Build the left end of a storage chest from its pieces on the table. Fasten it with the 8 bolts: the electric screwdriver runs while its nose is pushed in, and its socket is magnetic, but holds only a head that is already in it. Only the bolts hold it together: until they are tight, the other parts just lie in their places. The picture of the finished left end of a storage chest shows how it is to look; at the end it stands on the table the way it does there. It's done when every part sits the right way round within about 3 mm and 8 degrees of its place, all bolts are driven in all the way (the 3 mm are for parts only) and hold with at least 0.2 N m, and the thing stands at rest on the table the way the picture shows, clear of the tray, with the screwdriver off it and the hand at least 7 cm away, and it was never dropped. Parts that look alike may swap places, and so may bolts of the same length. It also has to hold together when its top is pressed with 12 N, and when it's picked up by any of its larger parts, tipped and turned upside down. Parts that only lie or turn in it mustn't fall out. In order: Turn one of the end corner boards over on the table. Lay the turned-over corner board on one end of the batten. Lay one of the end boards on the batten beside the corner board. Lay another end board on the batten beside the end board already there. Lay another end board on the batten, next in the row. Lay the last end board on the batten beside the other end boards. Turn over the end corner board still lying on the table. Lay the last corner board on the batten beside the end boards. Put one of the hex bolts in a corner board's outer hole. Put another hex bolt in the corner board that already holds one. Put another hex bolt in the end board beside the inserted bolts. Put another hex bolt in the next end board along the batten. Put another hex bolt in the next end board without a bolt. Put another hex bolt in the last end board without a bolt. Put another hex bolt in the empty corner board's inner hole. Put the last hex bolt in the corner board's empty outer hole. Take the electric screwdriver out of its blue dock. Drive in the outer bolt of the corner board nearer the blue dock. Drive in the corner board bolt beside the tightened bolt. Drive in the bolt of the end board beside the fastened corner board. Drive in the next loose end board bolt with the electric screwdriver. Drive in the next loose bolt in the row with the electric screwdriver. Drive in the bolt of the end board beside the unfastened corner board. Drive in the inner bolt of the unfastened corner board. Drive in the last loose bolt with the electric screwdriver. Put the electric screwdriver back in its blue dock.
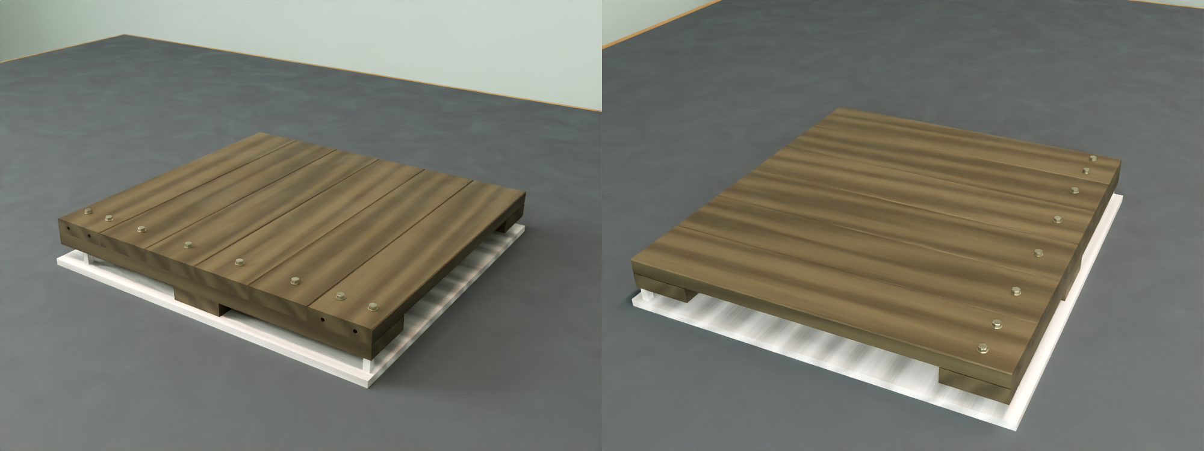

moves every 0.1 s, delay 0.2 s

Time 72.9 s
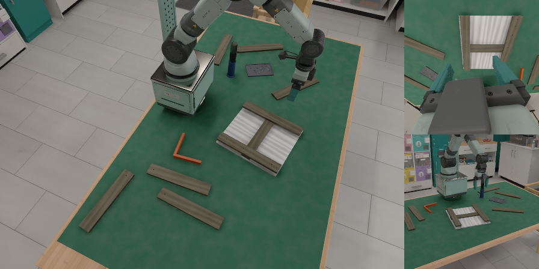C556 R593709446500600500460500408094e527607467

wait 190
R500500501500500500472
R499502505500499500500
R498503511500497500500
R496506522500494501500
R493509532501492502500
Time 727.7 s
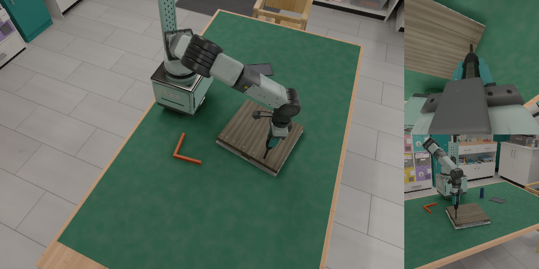C556 R569732399497600500496500400034e500634410

hold
hold
hold
R500505500
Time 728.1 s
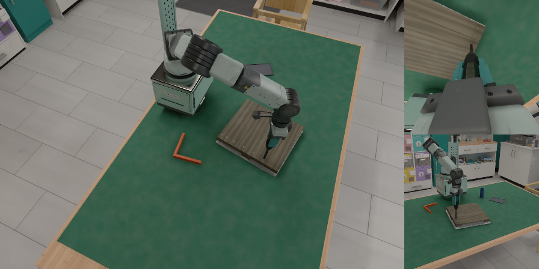C556 R569732399497600500496500400034e500634410

hold
R499505500
R499505500
hold
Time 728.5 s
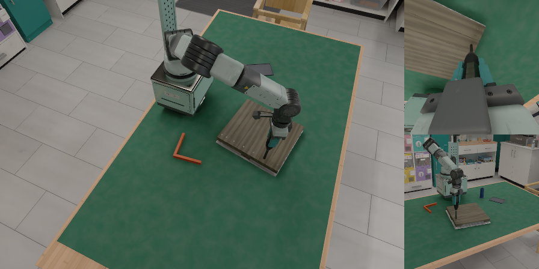C556 R569732399497600500496500400034e500634410

hold
hold
hold
R499505500
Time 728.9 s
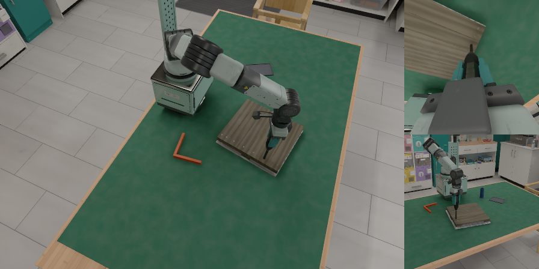C556 R569732399497600500496500400034e500634410

hold
hold
hold
hold
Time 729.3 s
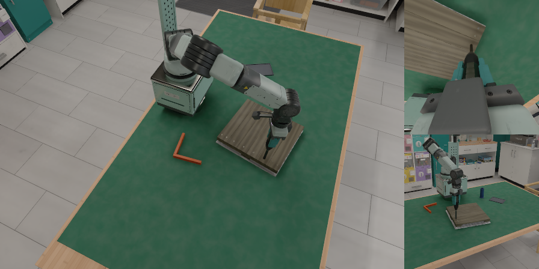C556 R569732399497600500496500400034e500634409

hold
hold
hold
hold
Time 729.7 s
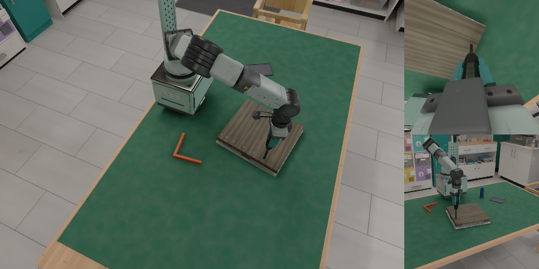C556 R569732400497600500496500400034e500634410

hold
Re576444586
hold
R500499498501500500500
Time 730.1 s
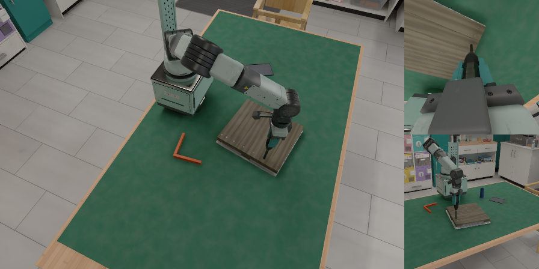C556 R569732400496600499497499400034e502632412

R500499498
hold
hold
hold
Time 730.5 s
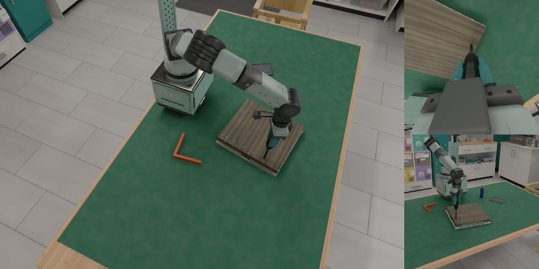C556 R569732399496600500497500400034e502632412

R500502500500501500500
hold
hold
hold
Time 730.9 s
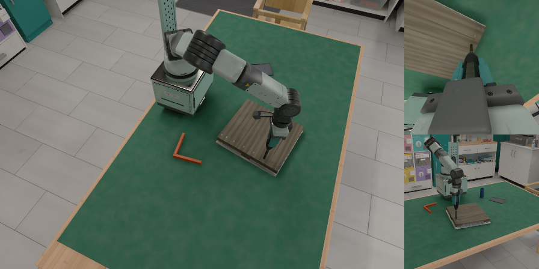C556 R569732399496600500496500400034e502632412

hold
hold
hold
hold
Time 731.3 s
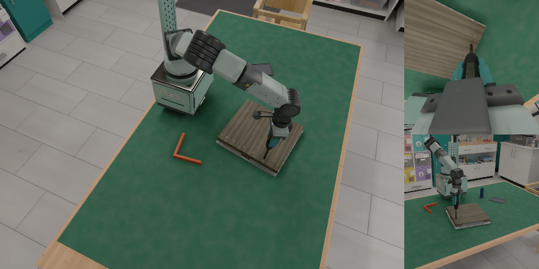C556 R569732399496600500497500400034e502632412

hold
hold
hold
hold
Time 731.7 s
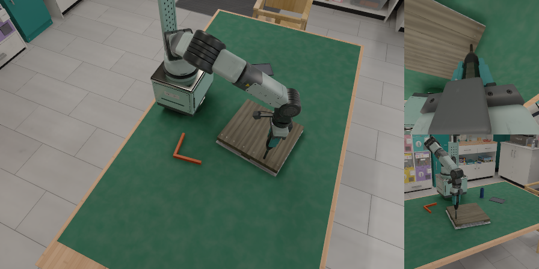C556 R569732399496600500497500400034e502632412

hold
hold
hold
hold
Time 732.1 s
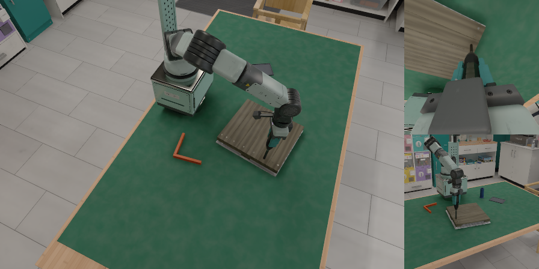C556 R569732399496600500497500400034e502632412

hold
hold
hold
hold
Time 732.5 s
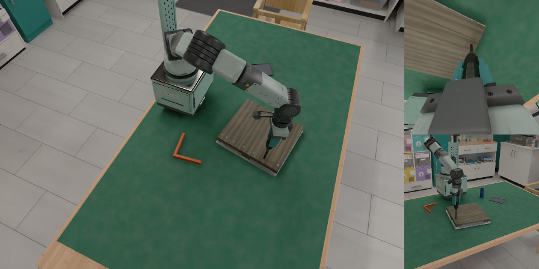C556 R569732399496600500496500400034e502632412

hold
hold
hold
hold
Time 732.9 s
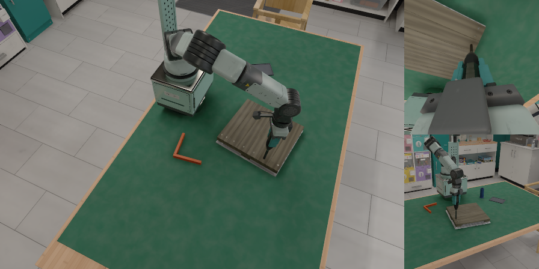C556 R569732399497600500496500400034e502632412

hold
R499501500
R499497500
R500493500
R501488500
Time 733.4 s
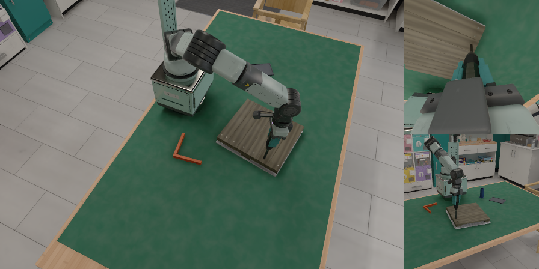C556 R569731399497600501496500400034e501632412

R505483497
R514488491
R520495486
R517501488
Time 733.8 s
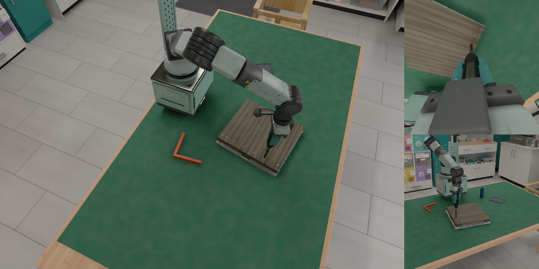C556 R572726398496600500496500400034e502631413

R510504493
R504503497
R501502499
R500501500
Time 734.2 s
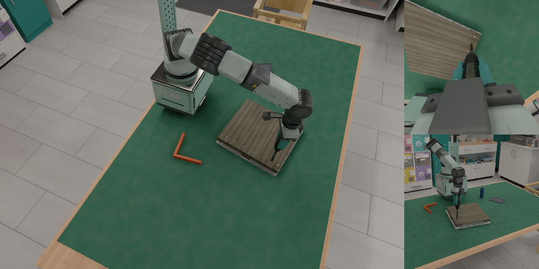C556 R576728394496600500496500400034e507635411

R500502501
R500502500
R500501500
R500501500
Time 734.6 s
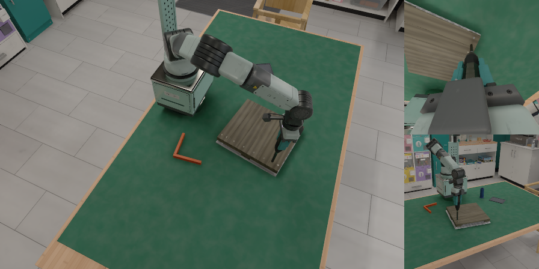C556 R577729394496600500496500400034e507635411

hold
R500502500
hold
hold
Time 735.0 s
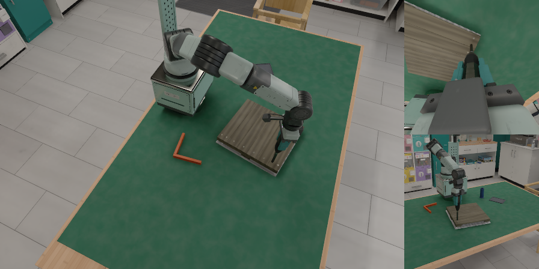C556 R577729394497600500496500400034e507635411

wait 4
R499503500
R499504500
R500504500
R500504500
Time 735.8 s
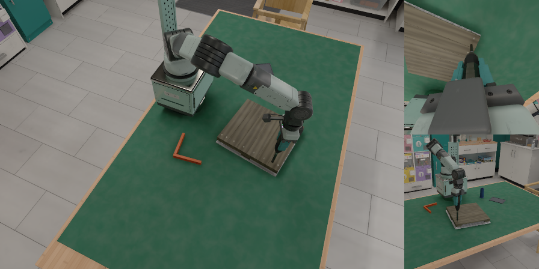C556 R577729394497600500496500400034e507636411

hold
R499504500
R499505500
hold
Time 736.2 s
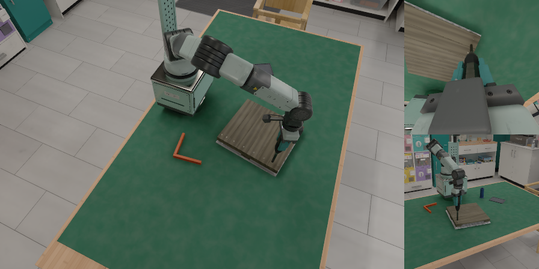C556 R577730394497600500496500400034e507636411

hold
R499504500
R499505500
hold
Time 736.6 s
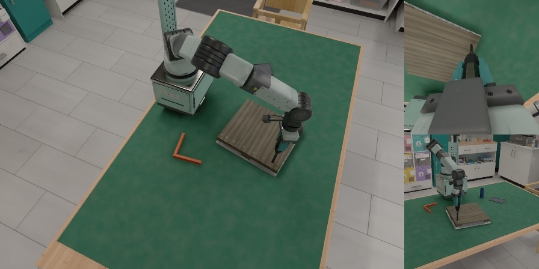C556 R577730394497600500496500400034e507636411

hold
R499504500
R499505501
hold
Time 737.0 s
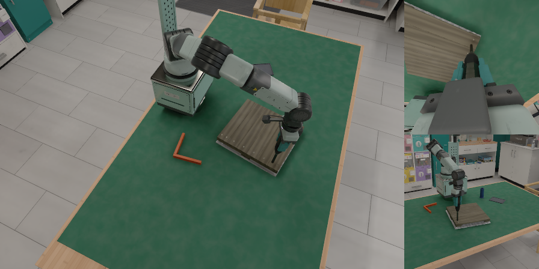C556 R577731394497600500496500400034e507636411

R499505500
R499505500
hold
hold
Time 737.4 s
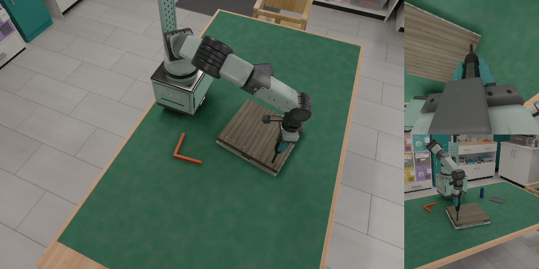C556 R577731394497600500496500400034e507636411

hold
hold
R499505500
R499506500
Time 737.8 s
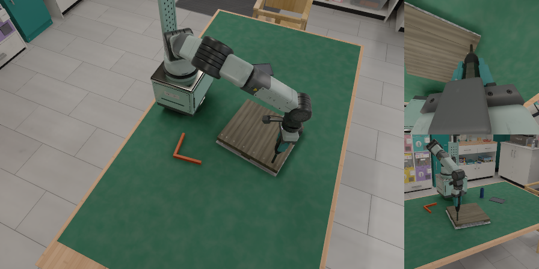C556 R577731394497600500496500400034e507636411

hold
hold
R499505501
hold
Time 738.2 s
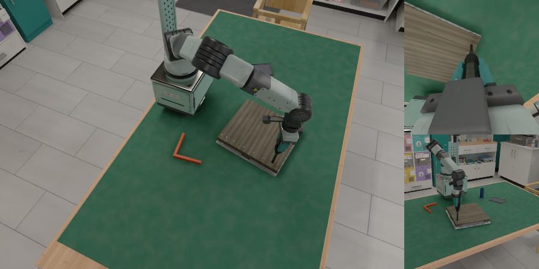C556 R577731394497600500496500400034e507637411

hold
R499505500
hold
R499506500
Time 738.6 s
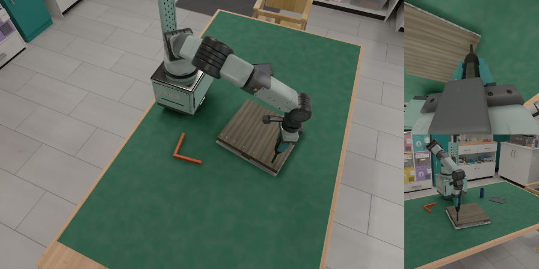C556 R577731394497600500496500400034e508637411

hold
hold
R499505501
hold
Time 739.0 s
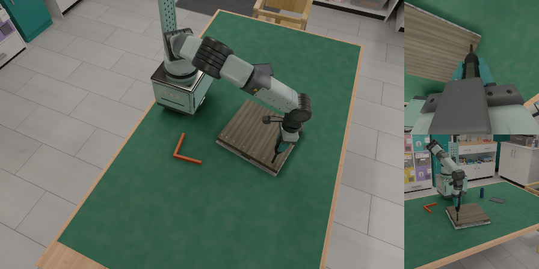C556 R577731394497600500496500400034e508637411

hold
R499505500
hold
hold
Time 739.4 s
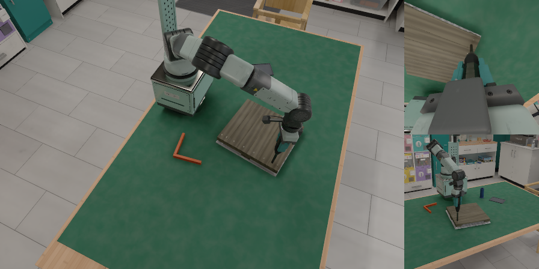C556 R577732394497600500496500400034e508637411

R499506500
hold
hold
R499505501
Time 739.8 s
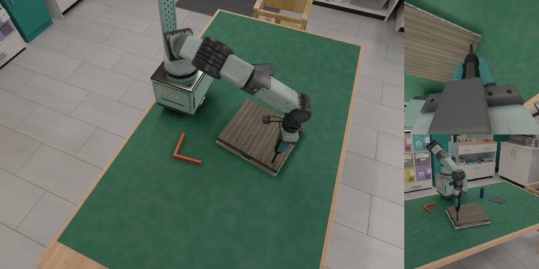C556 R577732394497600500496500400034e508637411

hold
hold
R499505500
hold
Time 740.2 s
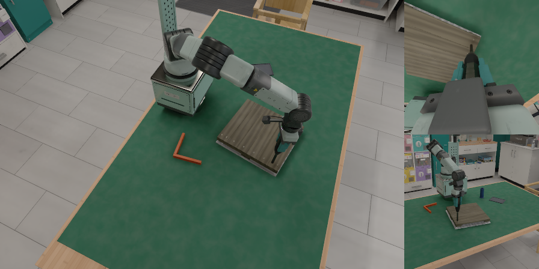C556 R577732394497600500496500400034e508637411

R499506500
hold
hold
hold
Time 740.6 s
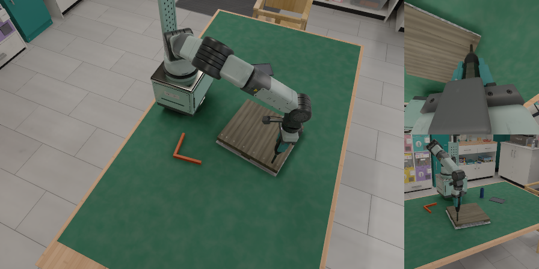C556 R577732394497600500496500400034e508637411

hold
hold
hold
hold
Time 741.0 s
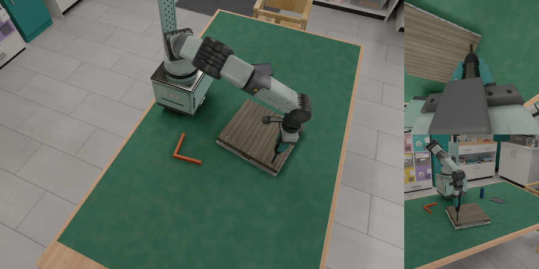C556 R577732394497600500496500400034e508637411

hold
hold
hold
hold
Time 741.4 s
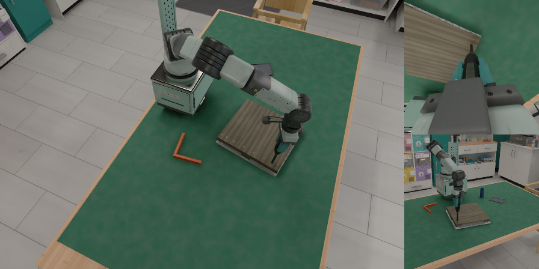C556 R577732394497600500496500400034e508637411

R499505500
R499506500
hold
hold
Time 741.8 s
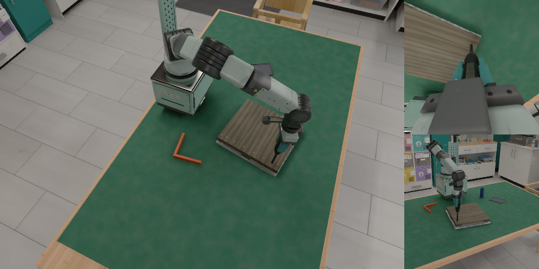C556 R577732394497600500496500400034e508637411

R499505501
hold
hold
R499505500
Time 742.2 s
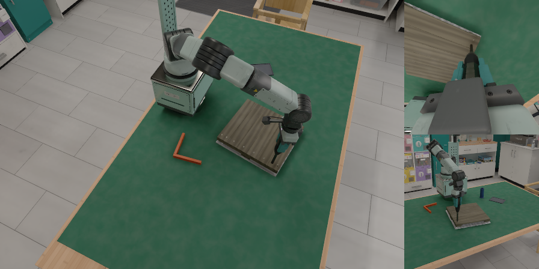C556 R577732394497600500497500400034e508637411

hold
hold
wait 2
Re564456574
hold
